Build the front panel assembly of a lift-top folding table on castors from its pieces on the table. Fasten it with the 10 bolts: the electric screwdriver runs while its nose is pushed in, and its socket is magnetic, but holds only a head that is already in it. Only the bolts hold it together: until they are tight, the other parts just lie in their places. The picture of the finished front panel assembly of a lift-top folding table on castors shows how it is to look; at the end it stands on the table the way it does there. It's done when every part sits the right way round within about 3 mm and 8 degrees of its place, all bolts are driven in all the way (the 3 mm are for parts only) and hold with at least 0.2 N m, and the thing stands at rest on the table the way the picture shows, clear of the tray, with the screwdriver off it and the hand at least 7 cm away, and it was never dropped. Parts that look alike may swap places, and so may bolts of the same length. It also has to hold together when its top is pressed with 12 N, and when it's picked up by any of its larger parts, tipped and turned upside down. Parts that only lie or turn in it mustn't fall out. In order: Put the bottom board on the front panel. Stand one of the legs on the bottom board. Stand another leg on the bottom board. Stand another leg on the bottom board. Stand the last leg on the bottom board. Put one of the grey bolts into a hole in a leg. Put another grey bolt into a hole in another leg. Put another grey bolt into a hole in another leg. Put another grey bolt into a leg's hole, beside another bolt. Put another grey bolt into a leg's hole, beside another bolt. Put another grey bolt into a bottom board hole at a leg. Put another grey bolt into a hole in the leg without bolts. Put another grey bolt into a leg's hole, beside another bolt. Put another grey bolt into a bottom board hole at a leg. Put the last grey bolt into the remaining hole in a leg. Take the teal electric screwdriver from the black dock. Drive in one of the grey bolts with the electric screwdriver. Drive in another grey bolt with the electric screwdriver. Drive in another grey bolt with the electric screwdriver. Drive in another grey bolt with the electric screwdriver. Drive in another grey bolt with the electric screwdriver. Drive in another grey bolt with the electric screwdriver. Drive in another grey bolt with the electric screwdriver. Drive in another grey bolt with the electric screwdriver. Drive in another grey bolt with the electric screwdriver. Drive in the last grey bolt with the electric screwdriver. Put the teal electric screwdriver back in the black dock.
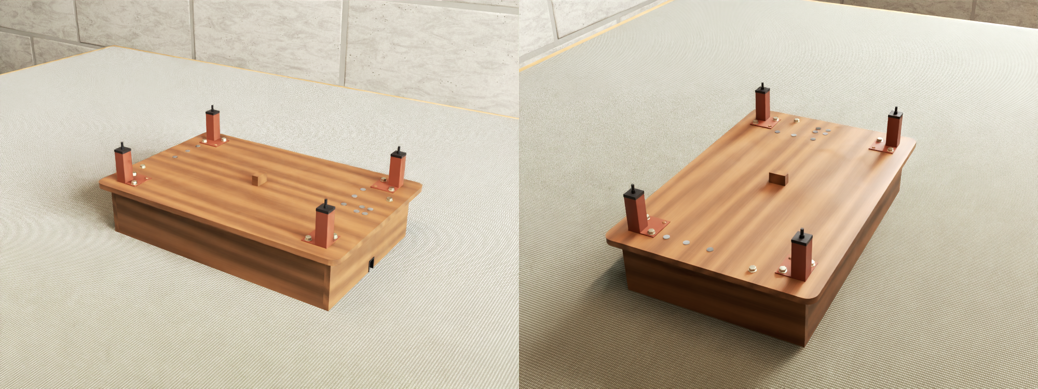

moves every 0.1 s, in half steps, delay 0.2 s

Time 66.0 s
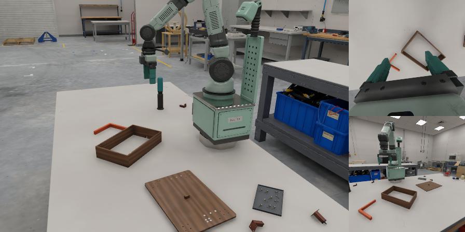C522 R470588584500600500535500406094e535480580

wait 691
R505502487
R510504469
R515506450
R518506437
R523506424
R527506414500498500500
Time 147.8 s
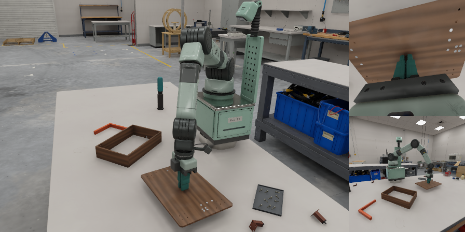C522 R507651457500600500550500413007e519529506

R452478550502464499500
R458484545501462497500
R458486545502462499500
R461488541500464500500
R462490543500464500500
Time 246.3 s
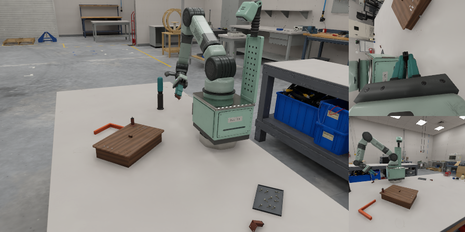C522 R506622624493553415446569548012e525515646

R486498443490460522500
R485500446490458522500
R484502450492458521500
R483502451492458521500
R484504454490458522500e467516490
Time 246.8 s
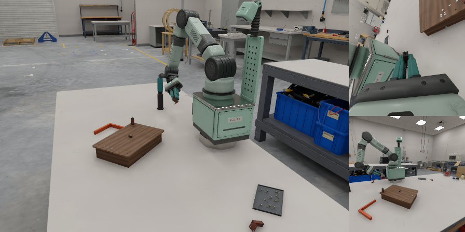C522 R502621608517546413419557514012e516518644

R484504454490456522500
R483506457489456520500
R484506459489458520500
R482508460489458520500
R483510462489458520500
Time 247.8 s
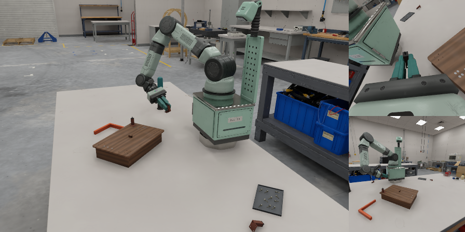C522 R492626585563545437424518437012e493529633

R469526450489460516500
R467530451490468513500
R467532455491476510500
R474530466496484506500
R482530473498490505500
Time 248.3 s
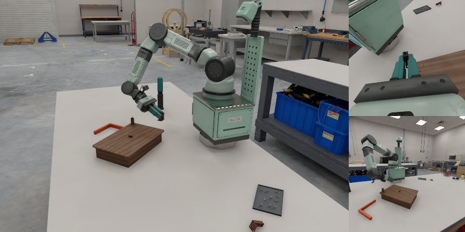C522 R483633572575549455448501414012e480538620

R488528483
R492526492e491528500
R497524497500500500500
R500520500
R502512499
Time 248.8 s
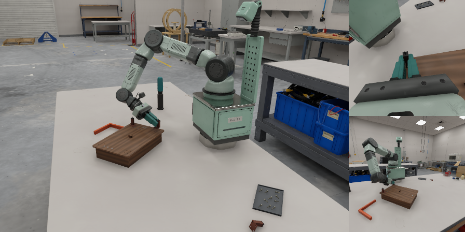C522 R480641568576550458452499412012e476545617

hold
hold
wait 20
R500502500
R500504500
R500506500
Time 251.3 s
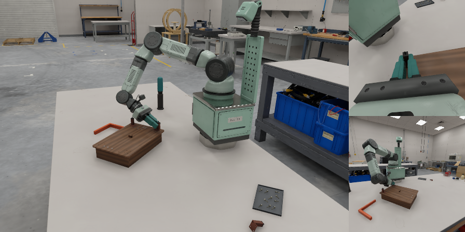C522 R480642568576550458452499412012e476546617

R500508500
R500510500
R500512500
R500508500500500500515
R500498500500500500507
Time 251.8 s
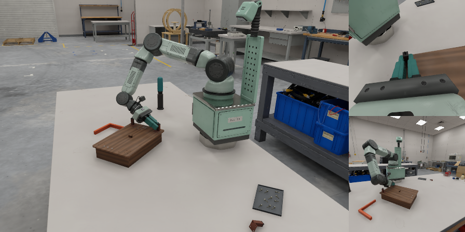C522 R480644568576550458453499412012e475548617

hold
hold
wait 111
R498498501
R488484507
R482472519
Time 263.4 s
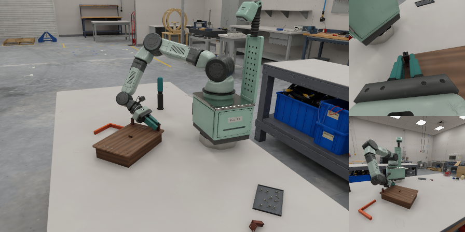C522 R480644568576550458453499412019e475548617

R497470538
R517476558501500502500
R542490571502498504500
R560500576502496504500
R568504579504496505500e541472548
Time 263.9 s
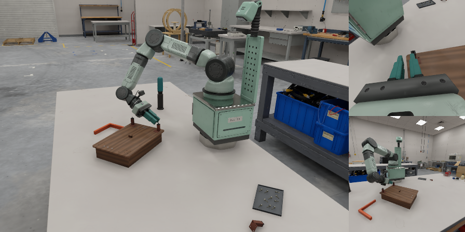C522 R481638578576551459453499412019e480541623

R567502578504496505511
R566502580502496505500
R565502578502496505500
R567502582504496505500
R564500581505496507500
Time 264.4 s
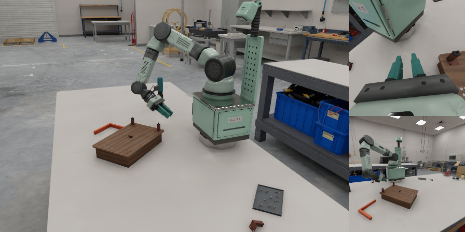C522 R499639600574555462455499410030e492533634

R565504583503496507500e550478535
R565506583502496505500
R564510581504496505500
R564510581504496505500
R564514581503496507500e548496534
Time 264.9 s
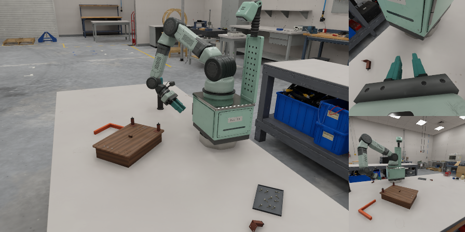C522 R517640622572561466458499409030e505528643

R563516579503496507500
R558522573502496505500
R558528571503496503500
R550530559503498503500
R542530551502498504500e527524527
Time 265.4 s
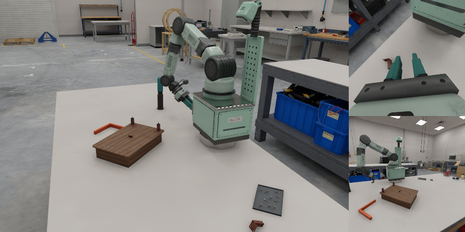C522 R535645643569565470461499408030e516529651

R533532540
R524530529
R514528518
R507526510
R502522504
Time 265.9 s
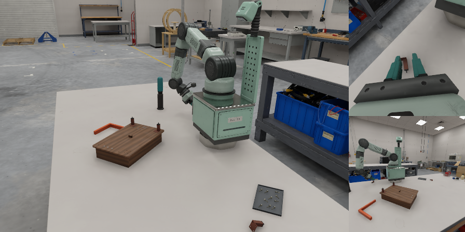C522 R544652654569567471462499408030e520535656

R498516501
R499510498
R500504500
hold
hold
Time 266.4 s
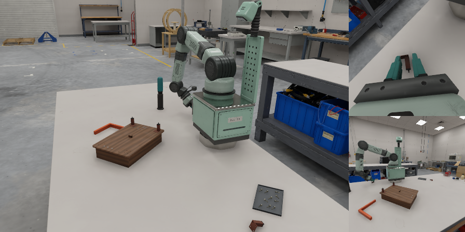C522 R545658655569567471462500408030e519540658

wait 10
R500500500500500500493
R498504501
R497508503502498499500
R499510503
R500512500
R500512500
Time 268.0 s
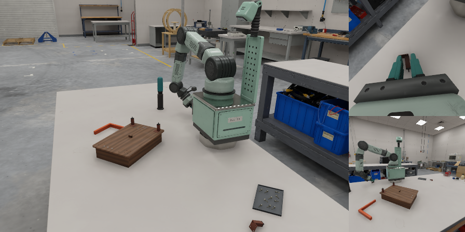C522 R544659655569567473463500407023e518541658

R498512501
R500508500
R500502500500500500477
R500500500
hold
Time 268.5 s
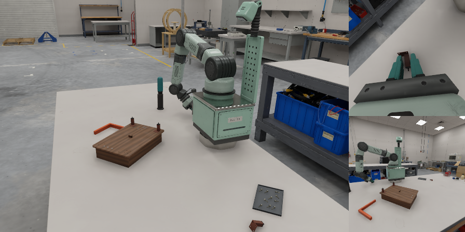C522 R544662655569567473463501407023e518543658

hold
hold
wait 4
Re445498470
hold
hold
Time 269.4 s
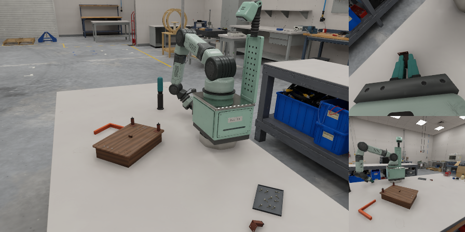C522 R544661655569567472463500407012e513543656

hold
hold
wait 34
R496492495
R487478490
R471468480
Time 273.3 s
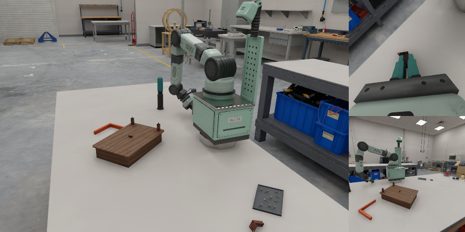C522 R544661655569567473463500407012e511542654

R458468468503498501500
R446468456506496499500
R436470449509494500500
R430472446513492501500
R425472439520490500500
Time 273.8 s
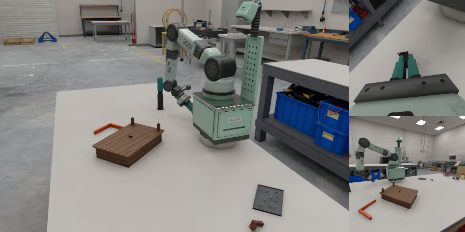C522 R532652646570568478466505406012e503533645

R426474436525488502500e442464414
R429480439528486505500
R428482440532486508500
R427484438533486511500
R428488436533486516500
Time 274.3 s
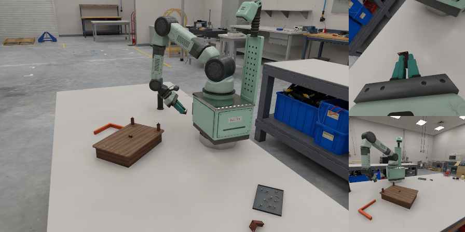C522 R511646629568573504476527407012e487524619

R430490435531486517500e472480388
R428490436531486521500
R427490434528486525500
R424490433526488528500
R423490429525488533500
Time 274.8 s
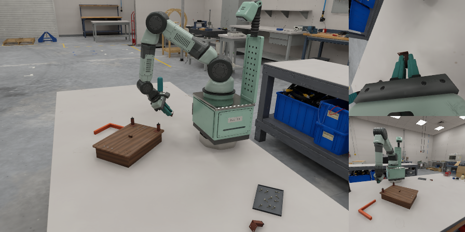C522 R491643611552578535481551416012e480518587

R424492427524488535500e513492391
R426494426521488537500
R424494427515490539500
R426492426510490542500
R424492422506490543500
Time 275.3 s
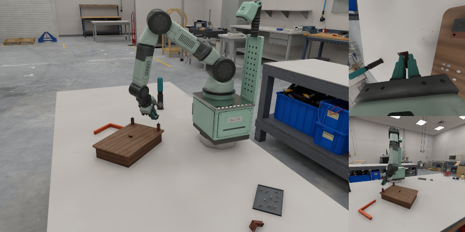C522 R471641592521581555471559425012e484516558

R425494419504490544500
R427496419498490545500e538508418
R429494418494490546500
R428494416490490546500
R428494416483490545500
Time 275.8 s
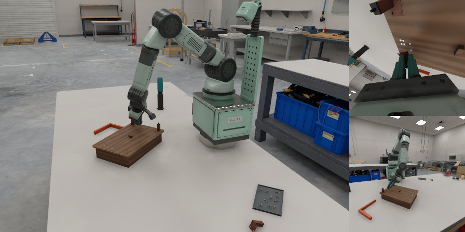C522 R450639570481580556455544422012e495518535

R428494416479492542500
R428494416479492536500e542536431
R431494419480492529500
R436494425482494523500
R445496435488496516500
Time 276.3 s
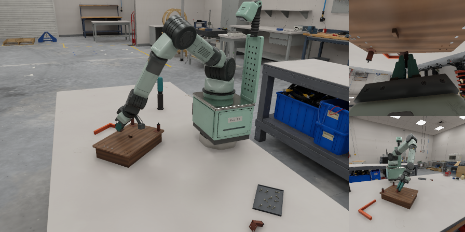C522 R431637547450577540451512414012e506525516

R453500442491498510500
R459504452493498505500e475510513
R468506462495498504500
R478512475
R486520482
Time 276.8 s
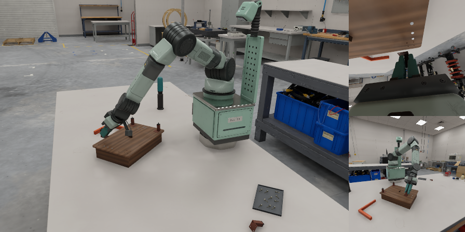C522 R419637533442575533452501412012e505529515

R491522491
R496522495
R499516498
hold
hold
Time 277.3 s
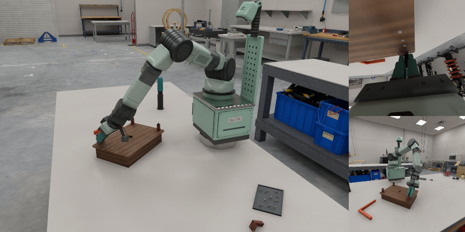C522 R416643529441574532452500412012e502535513

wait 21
R500504500
R498506501
R498506501
R501506502
R500508500
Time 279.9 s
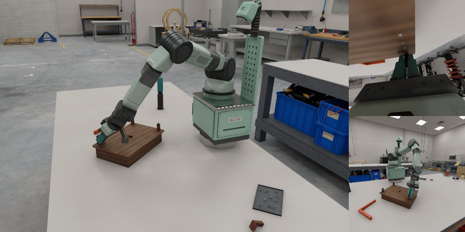C522 R416644529441574532452500412012e501536513

R500510500500500500515
R500500500500500500507
hold
hold
hold
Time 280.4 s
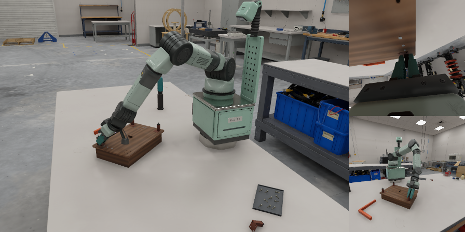C522 R416645529441574532452500412020e502537513

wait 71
R507488497
R516472491
R529464476
R540468463500498500500
R552480449500496500500
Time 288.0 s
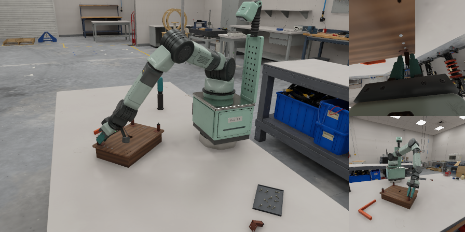C522 R418641528441574532452500412019e505532513

R562492433500496500500
R567500424500494500500
R571504423499492498500e546490480
R569504428499490498500
R571502427500488500500
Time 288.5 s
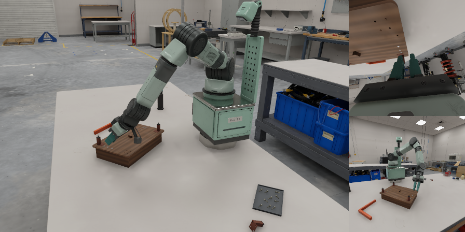C522 R435637511440574529457500410019e518528507

R572502431500486500500
R576502429499486498511
R575500432499486498500
R577502431499484498500e544494491
R577502431502484499500
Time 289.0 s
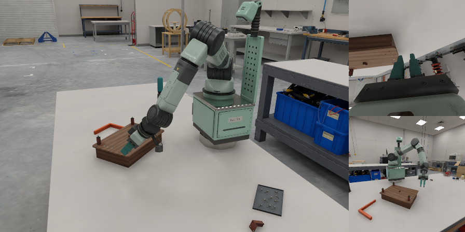C522 R454638491437575521468500405019e533527501

R578500433500486500500
R580500434499486498500
R581502436499484498500
R582502438500484500500
R584502439500486500500
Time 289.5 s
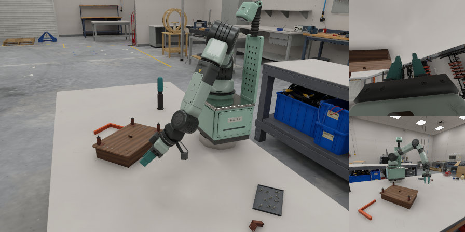C522 R476638473436576512482500402030e546526499

R587502440499486498500
R587504444499484498500
R588506446502484499500e533508496
R588506446501484497500
R587506449499486498500
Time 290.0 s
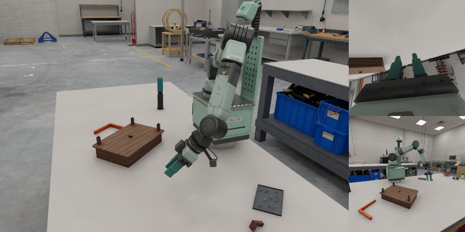C522 R500639457435576502497500400030e558528498

R591506449500486500500
R590508451500484500500
R590510451499484498500
R592514455499486498500
R592516457499486498500
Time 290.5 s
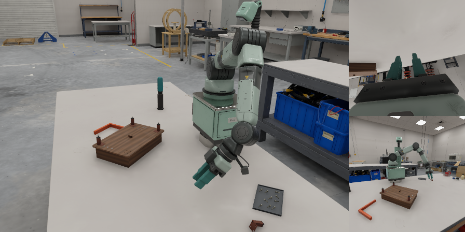C522 R524641443436577493511500401030e568532496

R591518460500486500500
R591518460500488500500
R589522463499490498500
R583524465499492498500
R572524470500494500500
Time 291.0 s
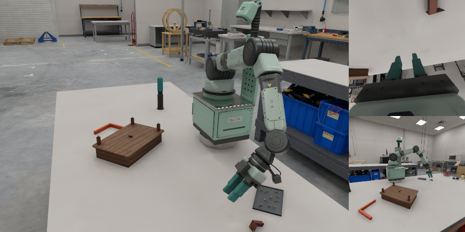C522 R549645431438577486523500403030e579542495

R563524474
R548524481500498500500
R538524483
R523522488
R513522490
